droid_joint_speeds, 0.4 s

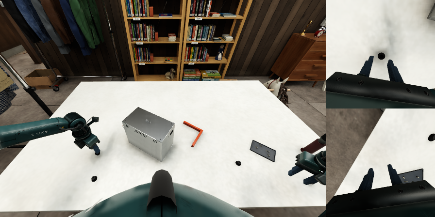R joints -24 57 22 92 -120 86 31, 291 -558 85, 0 1 -100, 65 76 1, 40. L joints 67 58 -99 89 -103 61 6, 442 347 56, 0 1 -100, -50 -87 -1, 40. Torso joints 469. Base. Camera 112 -1 642, 73 -1 -69, -1 -100 0

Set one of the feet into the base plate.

[0.37, 0.03, -0.03, -0.66, -0.04, 0.01, 0.65, 0.64, 0.00, 0.00, 0.00, 0.00, 0.00, 0.00, 0.00, 0.63, 0.000, 0.000, 0.000, 0.000]
